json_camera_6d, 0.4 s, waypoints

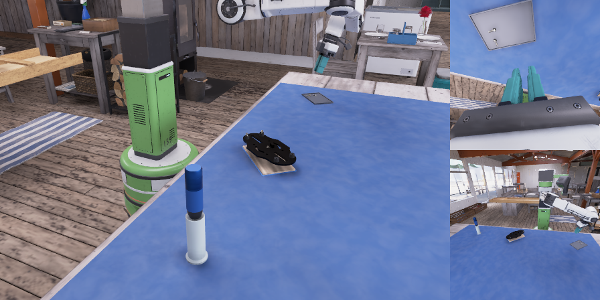R 425 -365 1596, -29 88 38, 22 44 -87, 15. Base. Camera 557, 0 -89 -46
{"arm": {"position": [0.425, -0.365, 1.596], "rotation": [0.933, 0.165, 0.320, 0.220, 0.444, -0.869], "gripper": 0.015}, "base": [0.000, 0.000, 0.000]}

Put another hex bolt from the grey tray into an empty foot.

{"arm": {"position": [0.413, -0.308, 1.711], "rotation": [0.889, 0.334, 0.314, 0.142, 0.452, -0.881], "gripper": 0.015}, "base": [0.000, 0.000, 0.000]}
